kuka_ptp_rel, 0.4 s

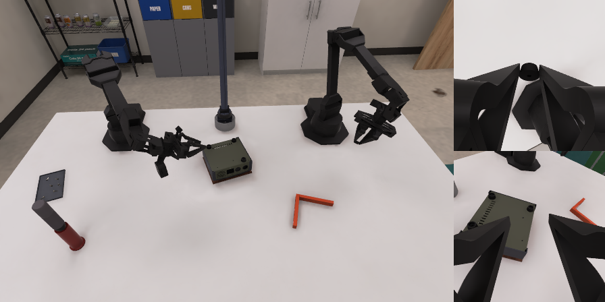R joints 31 16 96 68 73 56, 350 -86 204, -34 84 -43, 83 48 28, 40. L joints -27 -17 131 14 79 130, 260 518 118, -9 -31 -95, -31 -90 32, 20. Camera 974 6 810, -70 0 -71, 2 100 -2

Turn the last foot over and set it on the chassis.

R: PTP_REL {A1 3.28, A2 8.70, A3 -3.90, A4 14.61, A5 -1.54, A6 9.62}
L: PTP_REL {A1 11.49, A2 -2.98, A3 1.66, A4 14.89, A5 0.96, A6 8.51}
L: GRIP(17.3)
